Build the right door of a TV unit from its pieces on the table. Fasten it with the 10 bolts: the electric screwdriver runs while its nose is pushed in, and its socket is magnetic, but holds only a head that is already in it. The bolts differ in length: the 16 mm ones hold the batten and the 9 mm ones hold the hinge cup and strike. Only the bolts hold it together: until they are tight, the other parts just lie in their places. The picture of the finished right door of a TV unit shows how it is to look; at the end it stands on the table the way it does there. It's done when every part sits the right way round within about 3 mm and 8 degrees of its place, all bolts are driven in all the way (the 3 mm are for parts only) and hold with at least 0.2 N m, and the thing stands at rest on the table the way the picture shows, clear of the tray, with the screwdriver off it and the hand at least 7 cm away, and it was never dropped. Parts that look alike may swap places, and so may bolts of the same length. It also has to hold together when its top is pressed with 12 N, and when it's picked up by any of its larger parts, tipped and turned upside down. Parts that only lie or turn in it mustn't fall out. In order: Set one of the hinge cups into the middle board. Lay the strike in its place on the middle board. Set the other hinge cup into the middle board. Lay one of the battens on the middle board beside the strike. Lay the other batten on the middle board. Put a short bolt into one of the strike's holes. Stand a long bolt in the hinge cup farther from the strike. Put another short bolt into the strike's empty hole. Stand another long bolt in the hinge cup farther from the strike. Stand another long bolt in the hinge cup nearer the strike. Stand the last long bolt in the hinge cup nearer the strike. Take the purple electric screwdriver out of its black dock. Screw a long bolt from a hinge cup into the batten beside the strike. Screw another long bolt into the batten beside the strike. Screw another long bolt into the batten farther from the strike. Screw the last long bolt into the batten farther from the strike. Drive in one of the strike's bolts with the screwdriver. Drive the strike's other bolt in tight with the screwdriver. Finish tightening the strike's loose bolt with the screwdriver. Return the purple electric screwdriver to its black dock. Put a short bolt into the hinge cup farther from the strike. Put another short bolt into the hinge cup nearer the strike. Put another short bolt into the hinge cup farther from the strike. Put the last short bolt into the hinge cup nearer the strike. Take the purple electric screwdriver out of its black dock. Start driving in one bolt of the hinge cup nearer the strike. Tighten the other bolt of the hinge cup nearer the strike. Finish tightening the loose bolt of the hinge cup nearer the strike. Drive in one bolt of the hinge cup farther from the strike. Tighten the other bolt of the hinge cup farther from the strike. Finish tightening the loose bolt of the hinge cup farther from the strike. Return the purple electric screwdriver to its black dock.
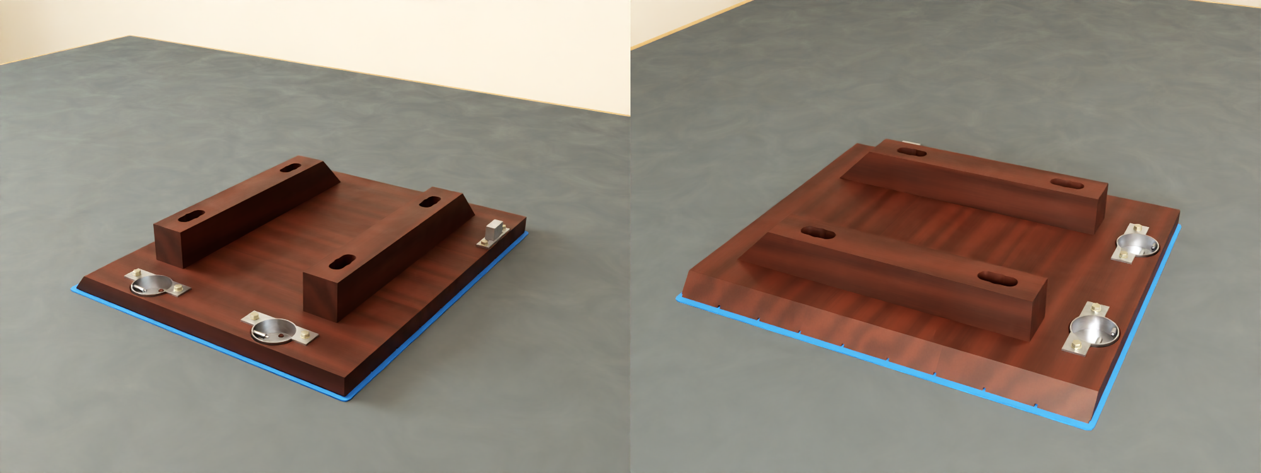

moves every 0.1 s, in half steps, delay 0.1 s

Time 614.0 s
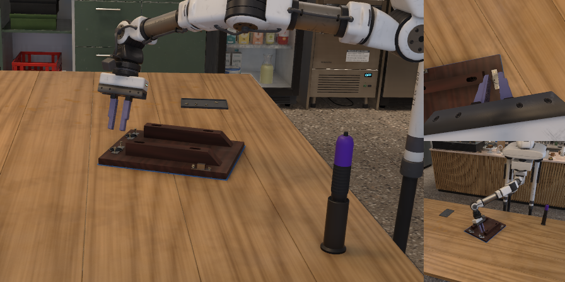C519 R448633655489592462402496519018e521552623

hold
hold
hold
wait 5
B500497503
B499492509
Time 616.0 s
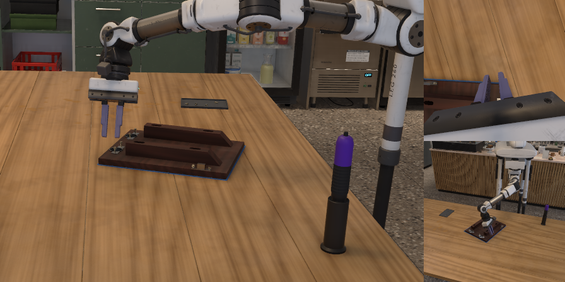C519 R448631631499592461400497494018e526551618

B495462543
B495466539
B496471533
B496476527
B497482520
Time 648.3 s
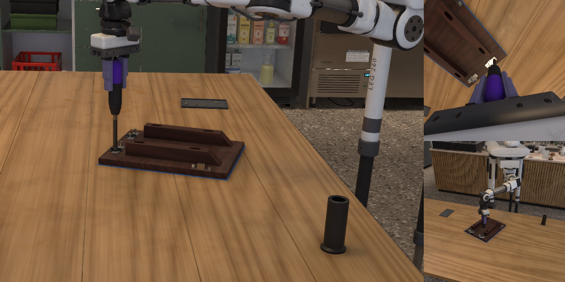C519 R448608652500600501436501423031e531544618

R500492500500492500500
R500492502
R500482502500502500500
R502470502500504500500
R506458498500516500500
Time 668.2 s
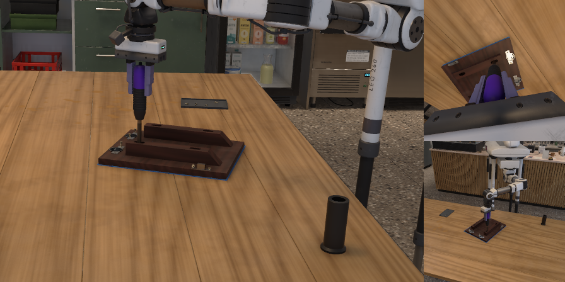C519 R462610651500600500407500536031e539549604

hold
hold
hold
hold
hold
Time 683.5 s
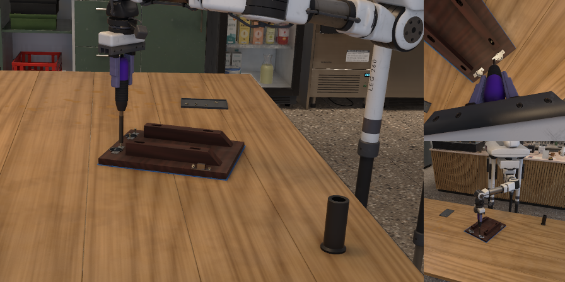C519 R450608663500600501437500422031e529548620

hold
hold
hold
hold
hold
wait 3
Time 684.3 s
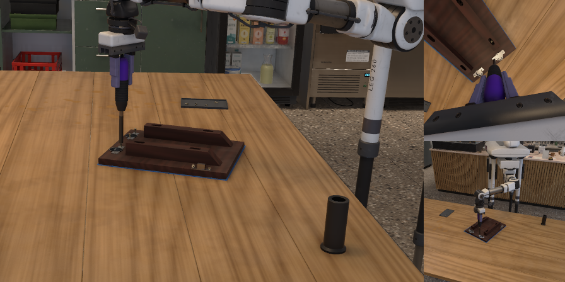C519 R450608663500600501437500423031e529548620

hold
hold
hold
hold
R502500500500494498500
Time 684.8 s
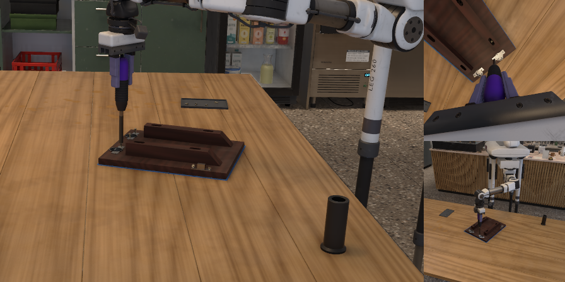C519 R450608663500600501437500423031e529548620

R500500500500480498500
R500500500500466498500
R500500500500462500500
R502500500500462500500
R502500500500462500500
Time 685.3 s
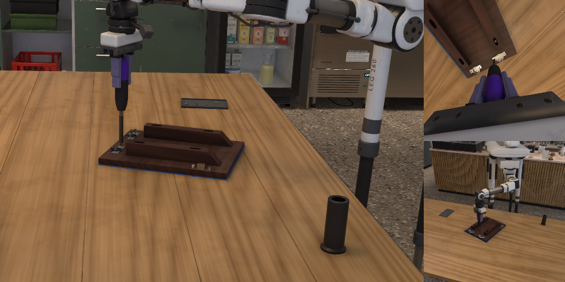C519 R450608663500600501456500410031e529548620

R500500500500462498500
R500498500500462498500
R502498502500462498500
R502496502500466500500
R502496500500474500500
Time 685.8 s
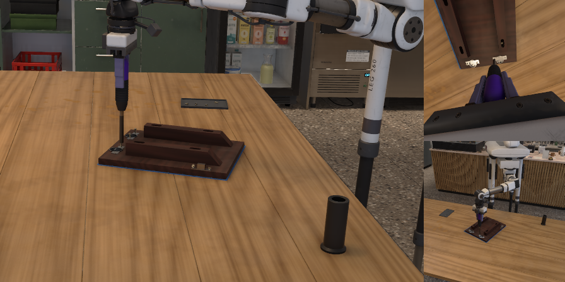C519 R450608664500600501490501401031e529547620

R500494500500482500500
R500492500500490498500
R500490502500496498500
R502486502
R502476502500502500500
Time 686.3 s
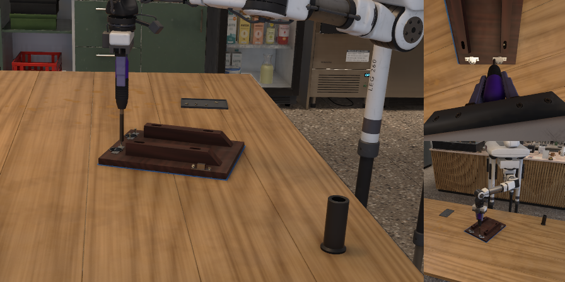C519 R450607664500600500502500400031e529546620

R508468498500508500500
R518464492500520500500
R526466487500532500500
R530468487500538500500
R532468489500538500500
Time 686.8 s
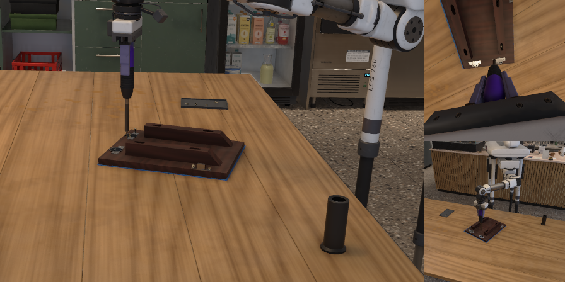C519 R454599662500600500485501401031e532542618

R532468487500538500500
R532470485500538500500
R532470483500538500500
R532470485500536500500
R532472487500536500500
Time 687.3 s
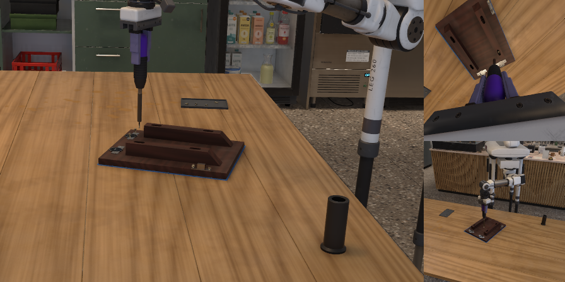C519 R463592658500600500452500412031e538538610

R532476487500538498500
R530482485500538498500
R528484483500536500500
R530486485500536500500
R532486487500538500500
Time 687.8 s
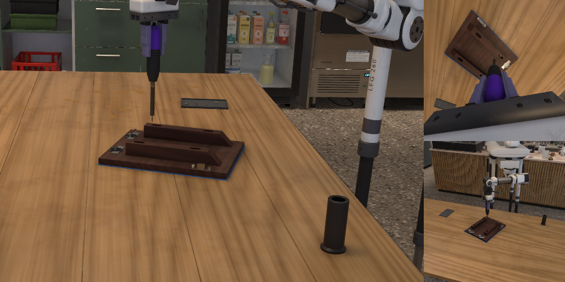C519 R470587654500600500426500433031e543536604

R532490487500538500500
R530494483500538500500
R530498485500538498500
R530502485500536498500
R532504487500536500500
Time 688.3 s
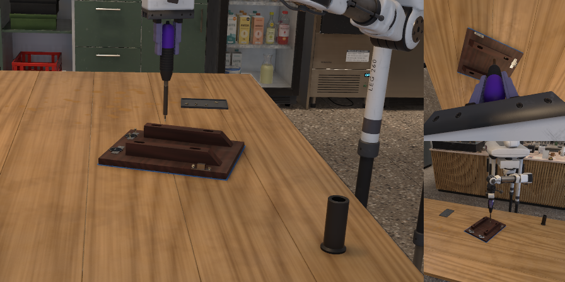C519 R478585650500600500407500462031e549536597

R534506487500538500500
R534510487500538500500
R530514487500536498500
R530516487500536498500
R530518487500538500500
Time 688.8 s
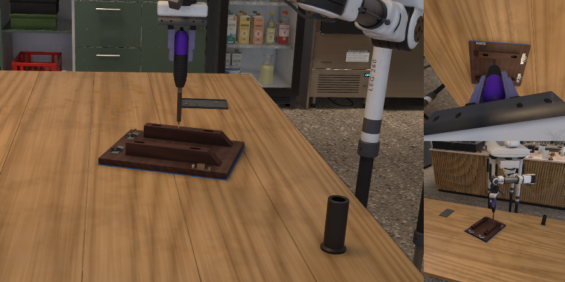C519 R486588647501600500400501495031e555539591

R530518487500538500500
R528520485502536500500
R528522485500536498500
R526524487500532498500
R518522492500522500500
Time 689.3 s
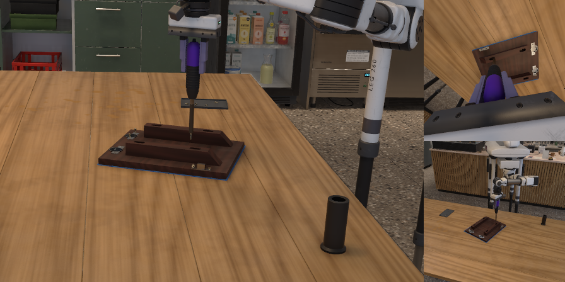C519 R494594643501600500404501529031e561544585

R510518494500512500500
hold
R500502498
hold
R500498500
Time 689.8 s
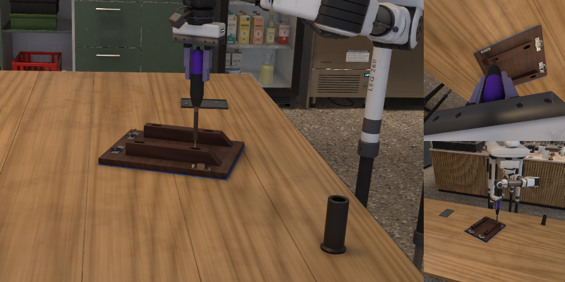C519 R495598642501600500407501536031e563546583

hold
hold
hold
hold
hold
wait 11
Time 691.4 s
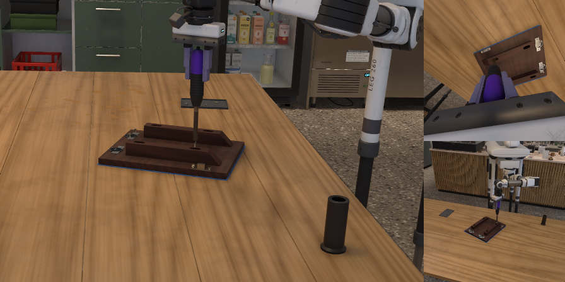C519 R495598642501600500407501536031e563546583

hold
hold
hold
hold
hold
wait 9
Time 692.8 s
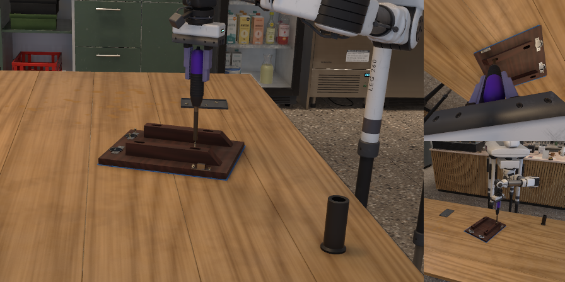C519 R495598642501600500407501536031e563546583

hold
hold
hold
hold
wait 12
R500500502
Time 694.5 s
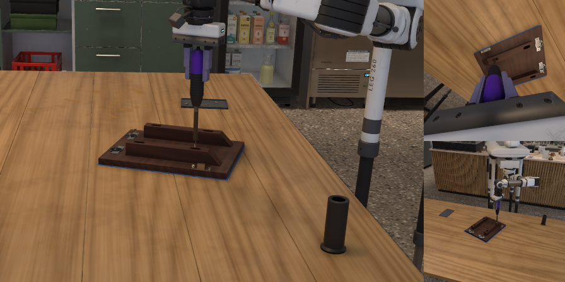C519 R495598642501600500407501536031e563546583

R500502508
R502504512
R502506508
R502506504
R500508502
